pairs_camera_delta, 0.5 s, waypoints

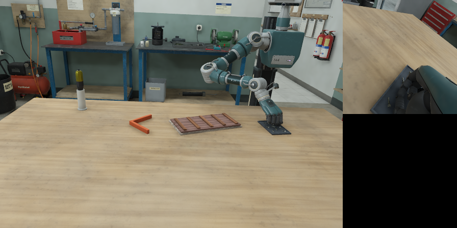R 511 59 1287, 13 91 39, 39 31 -87, 0, tips 17 39 106, 19 52 108, 6 44 68, -10 41 61, -22 40 55. Base. Camera 527, 4 -92 -38

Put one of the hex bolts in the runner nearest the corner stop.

position x=-14 y=-17 z=-11 rotation rx=-1.0 ry=-2.5 rz=+1.6 thumb thumb_x=+1 thumb_y=+3 thumb_z=-1 index index_x=+0 index_y=-2 index_z=-2 middle middle_x=+0 middle_y=+0 middle_z=+1 ring ring_x=+0 ring_y=+0 ring_z=+1 little little_x=+0 little_y=+0 little_z=+0 | base forward=+0 left=-1 turn_left=+0.0
